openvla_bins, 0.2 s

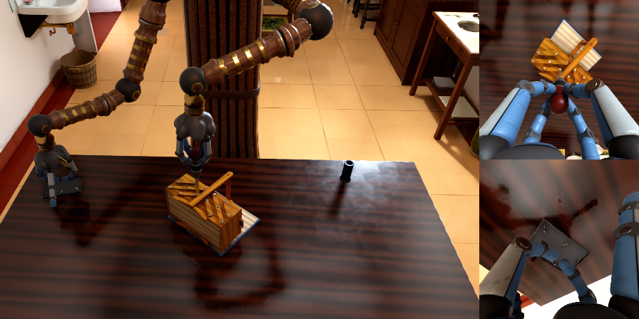R -730 88 1650, -2 75 66, -99 8 -12, 11, tips 0 -15 163, 142 0 162, 0 15 163, -146 0 158. L -146 -9 1335, -5 76 65, 71 -43 55, 28, tips 0 23 177, 22 0 177, 0 -24 178, -24 0 178. Base. Camera 1982, 2 -75 -66

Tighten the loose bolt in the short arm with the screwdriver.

128 128 128 128 128 128 14 128 128 128 128 128 128 128 128 128 128 128 128 127 126 126 128 128 128 16 128 128 127 128 128 128 128 128 128 128 128 128 128 128 128
